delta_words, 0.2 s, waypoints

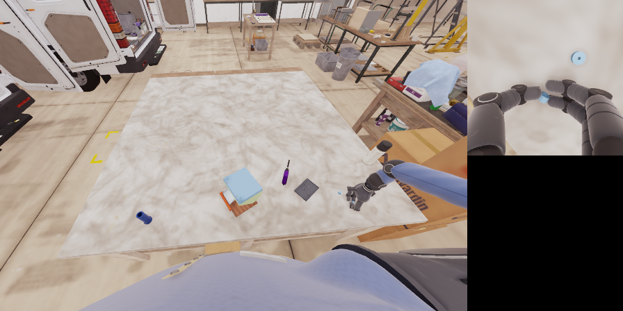R 731 956 381, 4 100 -4, 33 2 94, 7, tips 0 -17 159, 15 9 158, -15 15 160. Base. Head -4 51. Camera 959, 0 78 62, 100 1 0

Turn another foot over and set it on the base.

R left 1 up 4 close 7t500504498i500500500m500492496 B500500500
